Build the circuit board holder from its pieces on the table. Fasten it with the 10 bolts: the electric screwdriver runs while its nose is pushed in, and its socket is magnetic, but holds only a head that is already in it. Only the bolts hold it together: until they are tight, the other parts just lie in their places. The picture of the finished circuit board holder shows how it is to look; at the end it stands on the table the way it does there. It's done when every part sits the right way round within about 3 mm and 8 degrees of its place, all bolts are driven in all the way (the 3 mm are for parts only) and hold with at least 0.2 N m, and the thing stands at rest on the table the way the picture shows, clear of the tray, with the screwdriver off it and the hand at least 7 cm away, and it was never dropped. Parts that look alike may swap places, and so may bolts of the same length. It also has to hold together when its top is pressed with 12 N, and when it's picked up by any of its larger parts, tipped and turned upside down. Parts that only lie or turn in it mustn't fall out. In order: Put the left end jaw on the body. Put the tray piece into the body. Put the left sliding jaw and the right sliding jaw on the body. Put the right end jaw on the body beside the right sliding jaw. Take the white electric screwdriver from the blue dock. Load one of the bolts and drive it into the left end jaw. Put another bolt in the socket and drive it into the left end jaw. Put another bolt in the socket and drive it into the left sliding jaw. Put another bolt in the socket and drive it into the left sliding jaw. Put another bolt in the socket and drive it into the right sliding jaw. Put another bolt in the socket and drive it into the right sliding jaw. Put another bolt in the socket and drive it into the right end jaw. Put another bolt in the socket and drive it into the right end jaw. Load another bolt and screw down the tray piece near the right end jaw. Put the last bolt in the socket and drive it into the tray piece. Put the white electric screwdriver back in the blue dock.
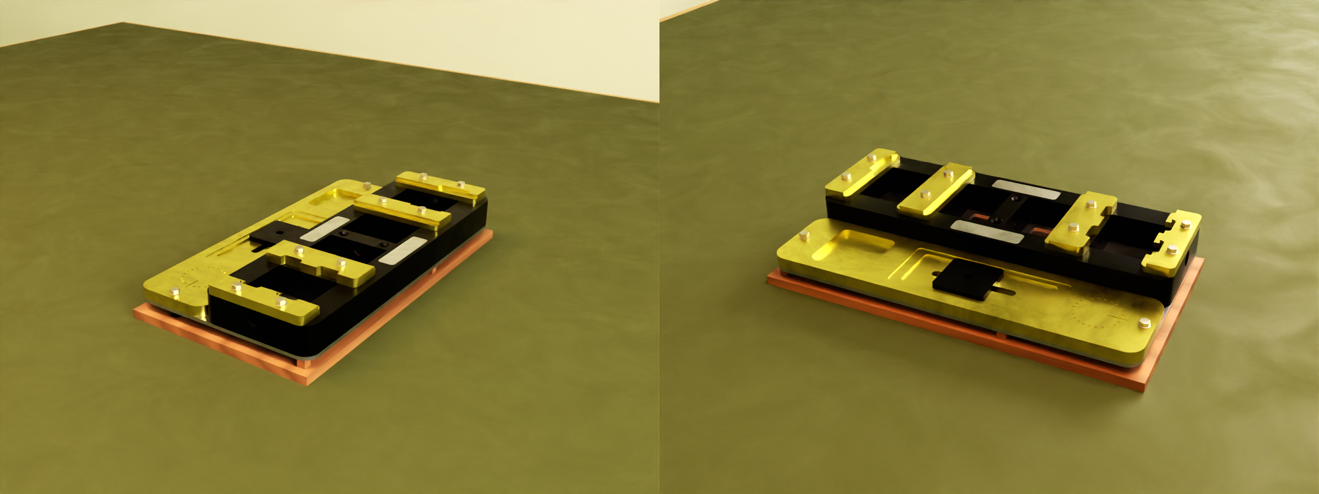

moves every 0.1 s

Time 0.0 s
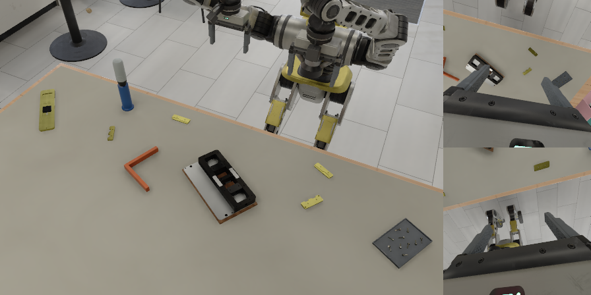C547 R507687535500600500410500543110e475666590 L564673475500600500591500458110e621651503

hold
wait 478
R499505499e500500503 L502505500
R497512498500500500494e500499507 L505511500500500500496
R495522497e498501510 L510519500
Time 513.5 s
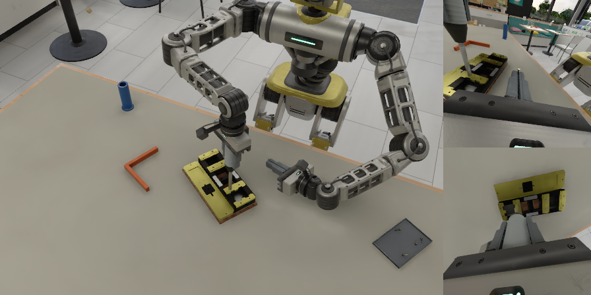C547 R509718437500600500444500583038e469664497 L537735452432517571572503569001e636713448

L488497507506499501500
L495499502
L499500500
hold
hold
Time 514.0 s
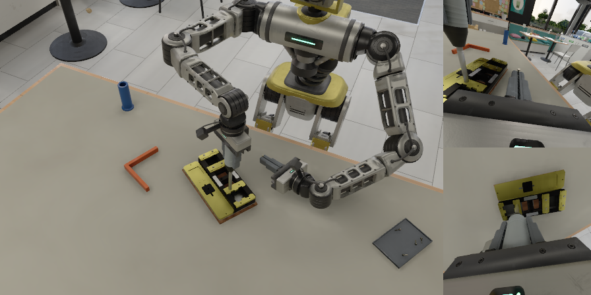C547 R509718437500600500444500583038e469664497 L533734454431513571572500570001e634715448

hold
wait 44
R500506500
R500504500
R500499500
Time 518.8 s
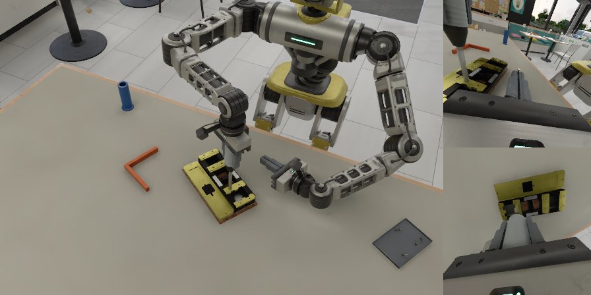C547 R509718437500600500444500583038e469664497 L533734454431513571572500570001e634715448

R500494500
R502488501
R504478503
R508468505
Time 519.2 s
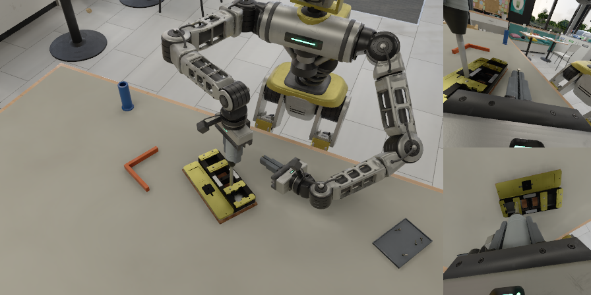C547 R510711437500600500444500583038e469662497 L533734454431513571572500570001e634715448

R511464507
R516462510
R520462514
R525469518
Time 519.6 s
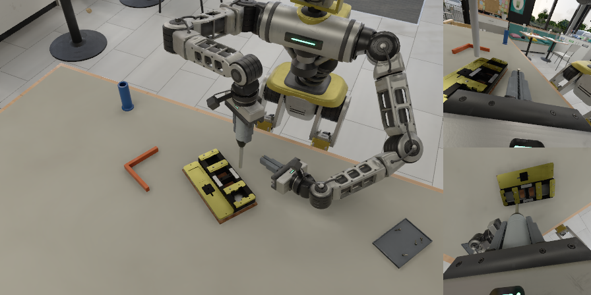C547 R518695443500600500444500583038e471654497 L533734454431513571572500570001e634715448

R530477521
R531486521
R530494520
R523498516
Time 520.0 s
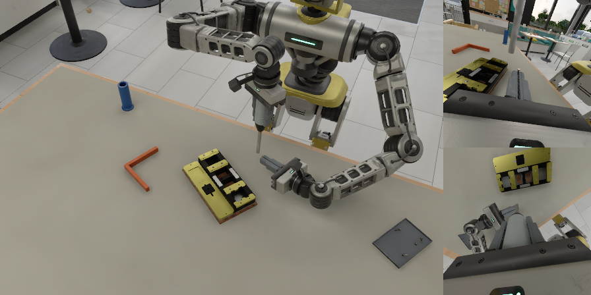C547 R531690452500600500444500583038e474649495 L533734454431513571572500570001e634715448

R516499511
R508499506
hold
R500499500
hold
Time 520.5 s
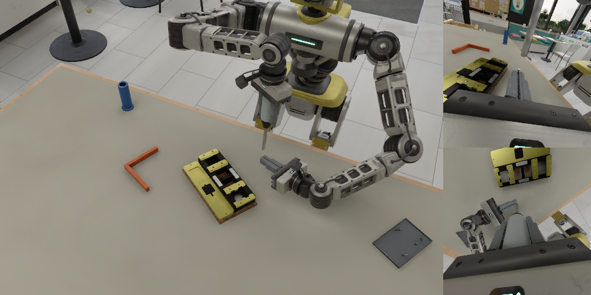C547 R534690454500600500444500583038e475649494 L533734454431513571572500570001e634715448

hold
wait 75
R500500500
R500502500
R500504500
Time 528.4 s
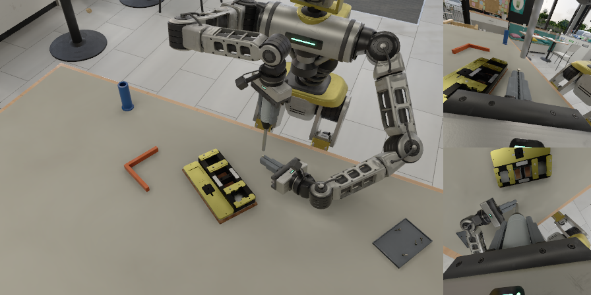C547 R534691454500600500444500583038e475649494 L533734454431513571572500570001e634715448

R500507500
R500509500
R501509500
R501508500
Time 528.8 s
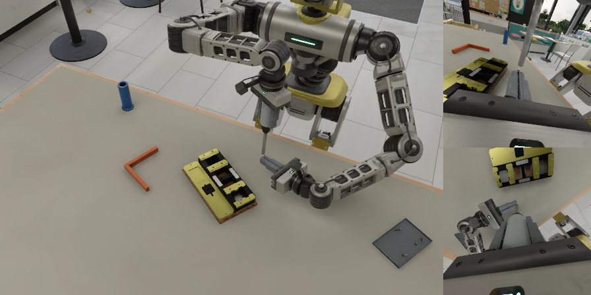C547 R534695454500600500444500583038e475651494 L533734454431513571572500570001e634715448

R500506500
R500504500
R500503500
R500503500
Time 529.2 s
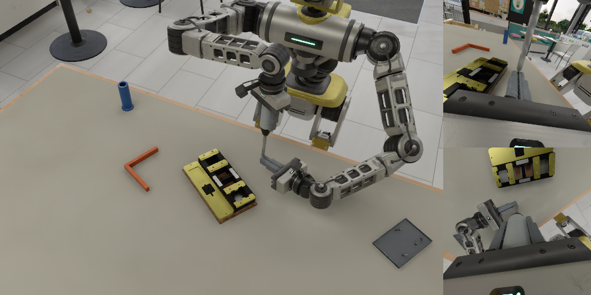C547 R534697454500600500444500583038e475653494 L533734454431513571572500570001e634715448

R500503500 L500499500
R500503500 L500498500501500501500
R500504500
R500505500
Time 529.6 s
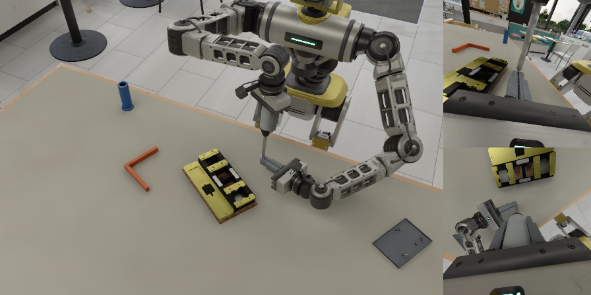C547 R534698454500600500444500583038e475653494 L533735454431513571572500570001e634715448

R499505500
R499505501
R499505501
R500505500
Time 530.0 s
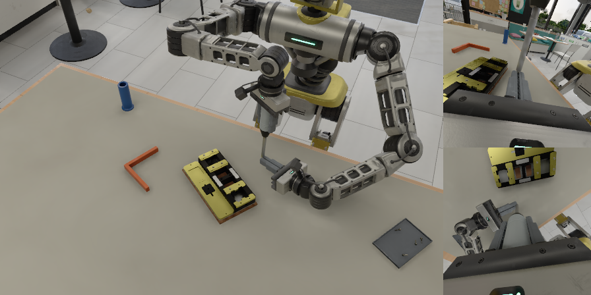C547 R534699454500600500444500583038e474654494 L533734454431513571572500570002e634715448

hold
R500502500
hold
R500501500
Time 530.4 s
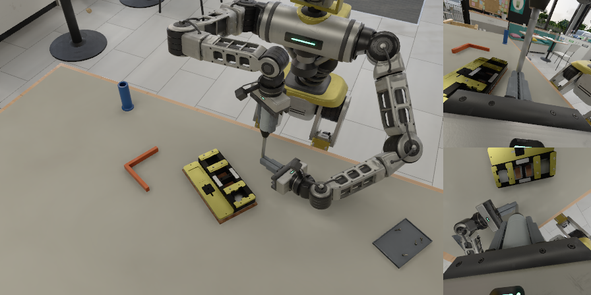C547 R534699454500600500443500583038e474654494 L533734454431513571572500570002e634715448

R500501500
R500500500
R500500500
hold
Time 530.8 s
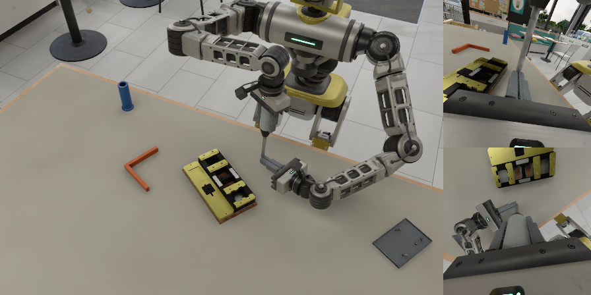C547 R534698454500600500444500583038e474653494 L533734454431513571572500570001e634715448

hold
hold
hold
hold
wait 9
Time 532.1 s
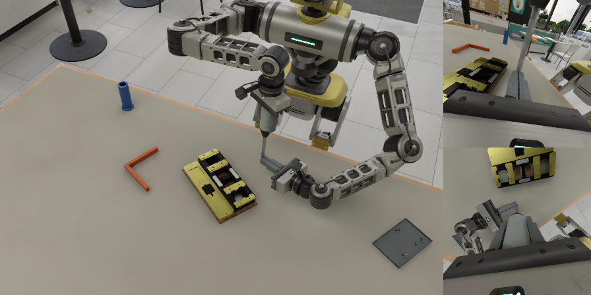C547 R534699454500600500444500583038e474653494 L533734454431513571572500570001e634715448

hold
hold
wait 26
L500499500500500500514
L500499500500500500509
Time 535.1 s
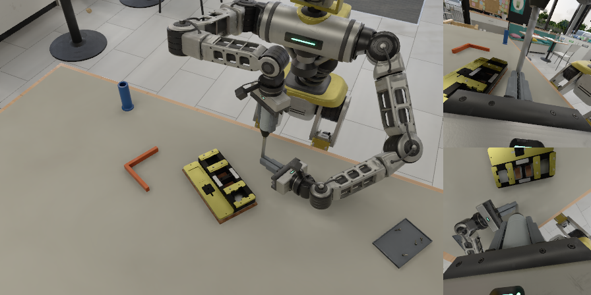C547 R534699454500600500444500583038e474653494 L533734454431513571572500570015e634715448

L500500500
hold
hold
R500497500 L502501499
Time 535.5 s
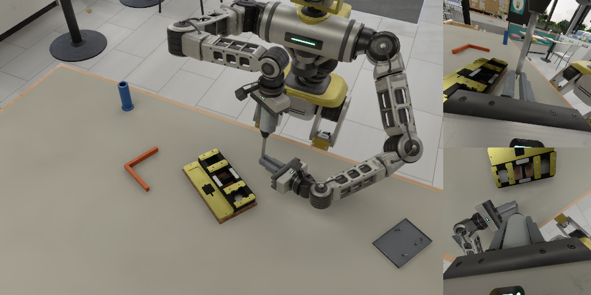C547 R534699454500600500444500583038e474654494 L533734454431512571572500570010e634715448

R500495500 L504501496
R500492500 L507501493
R499490500 L511502491500499497500
R497492497 L517502488501498492500
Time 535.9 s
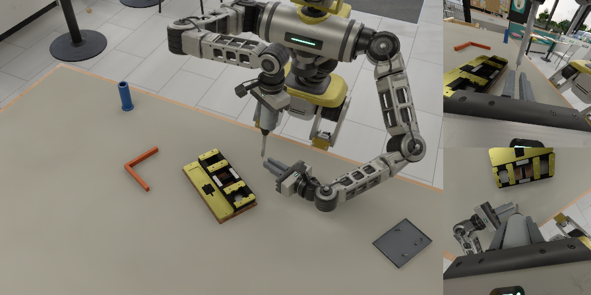C547 R533696453500600500444500583038e475653494 L537734451431514571571497570010e636714448

R491498494 L525503485502497485500
R483505489 L533505482503495477500
R476512484 L540506479503493471500
R472518481 L546507477504490467500
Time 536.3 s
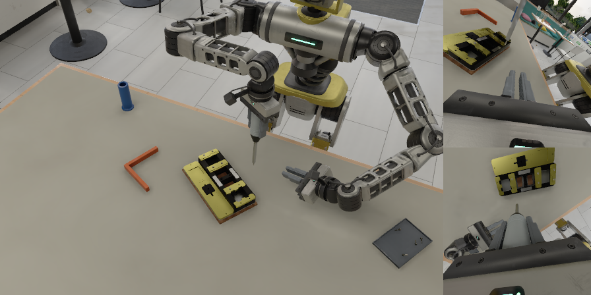C547 R525700448500600500444500583038e472655495 L553737442434537565558469576010e647705446

R472521481 L549508476504487465500
R477520484 L550507475503485465500
R483516489 L550506475502482465500
R492510494 L550506475501480466500
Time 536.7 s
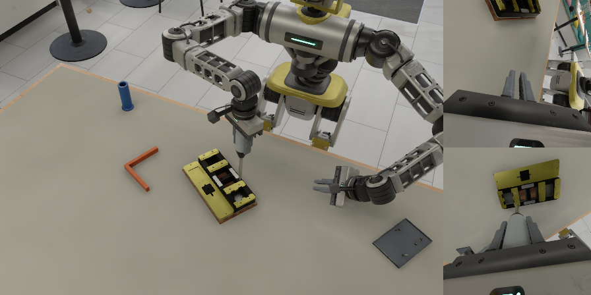C547 R516708441500600500444500583038e470660496 L575740432447566552513445583010e660691446

R497506498 L550506476499478468500
L551506475498476470500
R500499500 L551506474497474472500
L550506473495473473500
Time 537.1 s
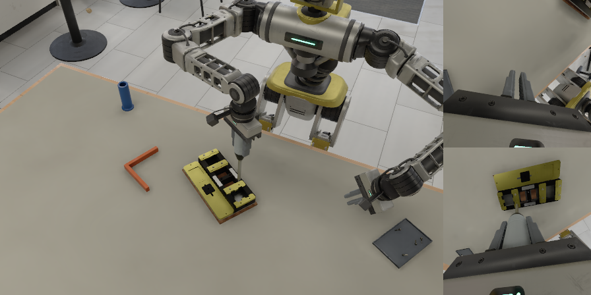C547 R516710441500600500444500583038e470661497 L598742421465588533458454578010e669682450

L550505474493472474500
L551504474492470477500
L552504474491469480500
L552504475491469482500
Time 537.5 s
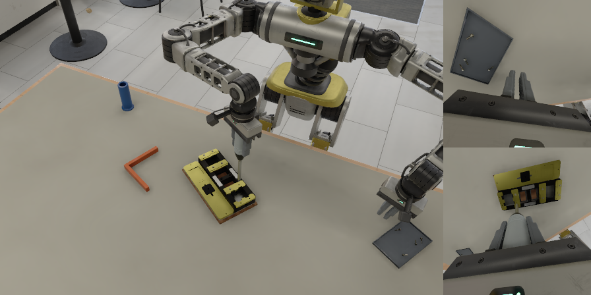C547 R516710441500600500444500583038e470661497 L621744409488599511416484552010e675676455

L550505476492469485500
L545509479494470490500
L538513483496474494500
L528516487498480496500
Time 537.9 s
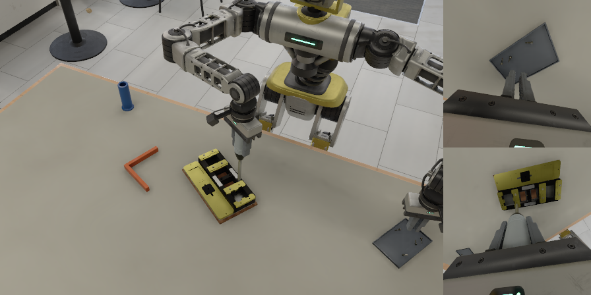C547 R516710441500600500444500583038e470661497 L640749401500600501401500513010e678675459

L517515492499486498500
L508512496500492500500
L503508499500497500500
hold
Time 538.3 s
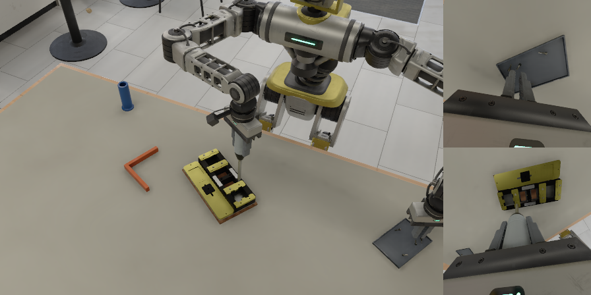C547 R516710441500600500444500583038e470661496 L643753399500600500400500502010e678676458

L500501500500500500500
L500500500
hold
hold
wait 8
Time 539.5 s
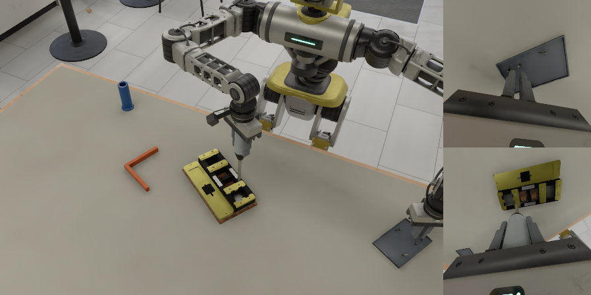C547 R516710441500600500444500583038e470661496 L643753399500600501400500502010e678676458

hold
hold
hold
hold
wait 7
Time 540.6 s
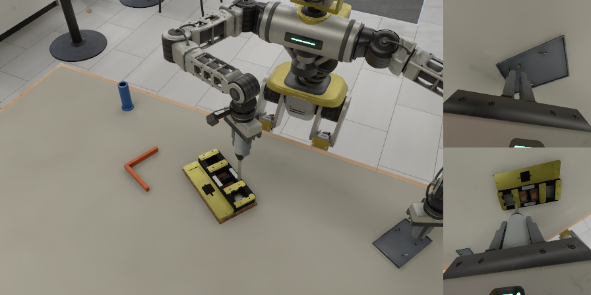C547 R516710441500600500444500583038e470661496 L643753399500600501400500502010e678676458

hold
hold
hold
hold
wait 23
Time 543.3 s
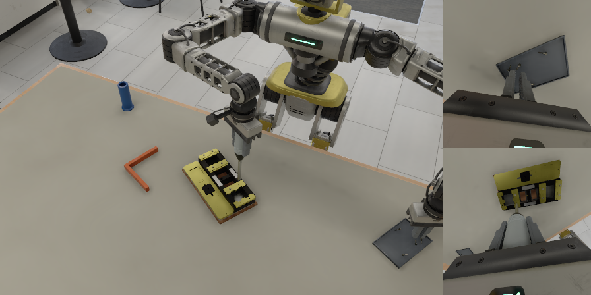C547 R516710441500600500444500583038e470661496 L643753399500600501400500502010e678676458

hold
hold
hold
hold
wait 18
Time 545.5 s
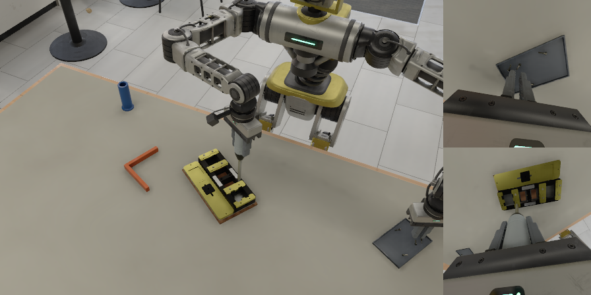C547 R516710441500600500444500583038e470661496 L643753399500600501400500502010e678676458

hold
hold
hold
hold
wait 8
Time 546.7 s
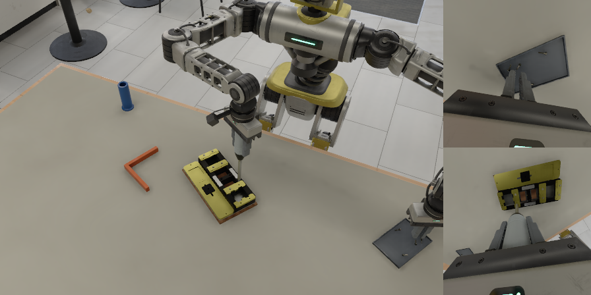C547 R516710441500600500444500583038e470661496 L643753399500600501400500502010e678676458

hold
hold
hold
hold
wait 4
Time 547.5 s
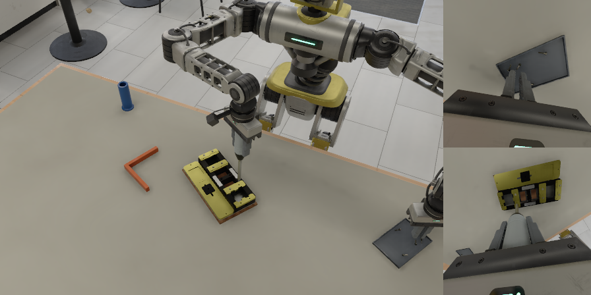C547 R516710441500600500444500583038e470661496 L643753399500600501400500502010e678676458

hold
hold
hold
hold
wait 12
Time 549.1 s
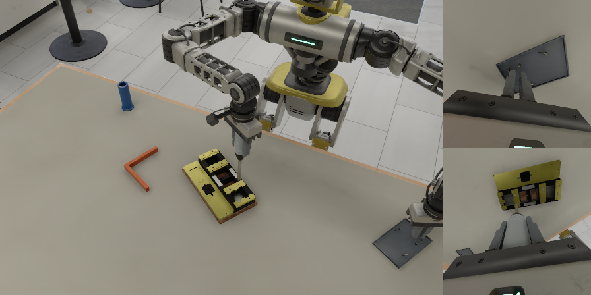C547 R516710441500600500444500583038e470661496 L643753399500600501400500502010e678676458

hold
hold
hold
hold
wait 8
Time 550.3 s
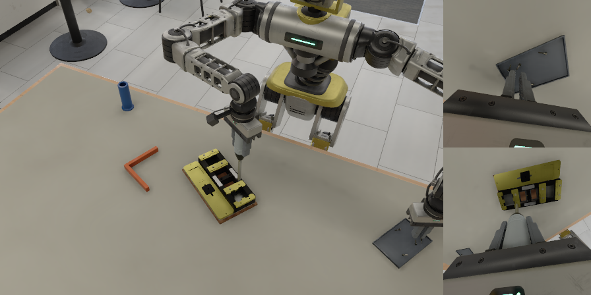C547 R516710441500600500444500583038e470661496 L643753399500600501400500502010e678676458

hold
hold
hold
hold
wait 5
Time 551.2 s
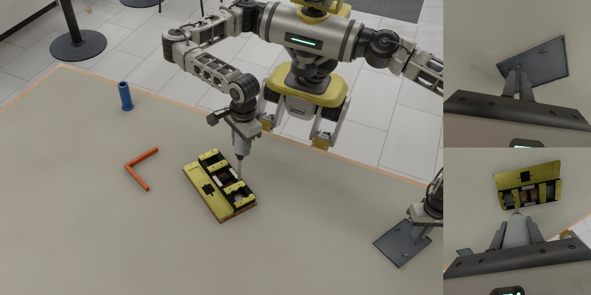C547 R516710441500600500444500583038e470661496 L643753399500600501400500502010e678676458

hold
hold
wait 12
R500500500 L500500500500500500503
R500501500 L500502499
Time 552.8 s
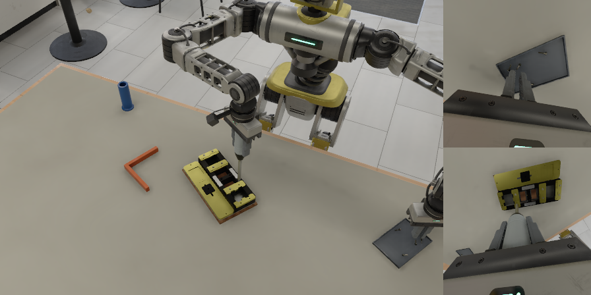C547 R516710441500600500444500583038e470661496 L643753399500600501400500502010e678676458

R500503500 L500504499500501500500
R500504500 L500507499e498498497
R500505500 L500508499500501500503
R500504500 L500507498499501500495
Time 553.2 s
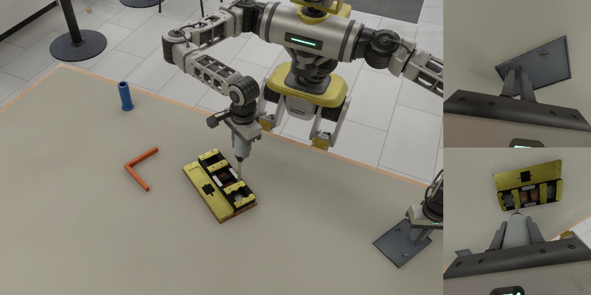C547 R516712441500600500444500583038e470662496 L643756399500600501400500504013e677676457

R500503500 L500507500
R500502500 L500505500
R500502500 L500504500
R500502500 L500503500
